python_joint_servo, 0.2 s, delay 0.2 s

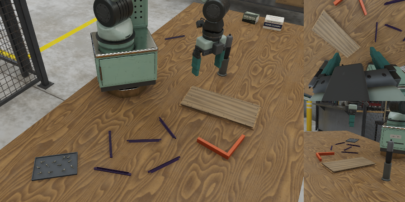R joints -40 23 6 119 -4 38 33, 285 259 246, 0 0 -100, 29 -96 0, 94. Camera 1068 -147 809, -74 19 -65, 24 97 1
arm.servo_j([-0.699, 0.407, 0.112, 2.074, -0.073, 0.665, 0.568])
arm.gripper.move(0.094)

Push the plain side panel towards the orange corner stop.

arm.servo_j([-0.885, 0.474, 0.149, 2.121, -0.133, 0.556, 0.675])
